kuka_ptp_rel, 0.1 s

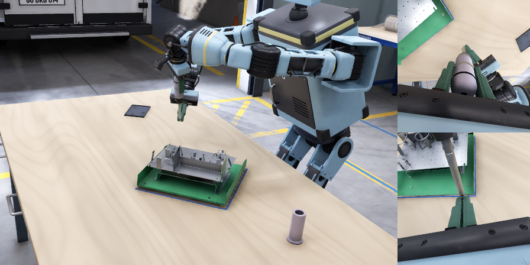R joints 92 59 -94 118 -121 28 13, 490 -145 890, 43 62 -66, 83 -56 2, 2. L joints 115 -1 -85 54 111 -89 55, 533 -84 1043, -22 -30 -93, 1 -95 31, 36. Torso joints 447. Base. Camera 1226 1378 1546, -44 -81 -39, -89 45 6

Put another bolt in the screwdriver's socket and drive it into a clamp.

R: GRIP(0.0)
L: PTP_REL {A1 -0.07, A2 -0.18, A3 -0.02, A4 -0.19, A5 -0.06, A6 0.05, A7 -0.03}
L: GRIP(0.0)
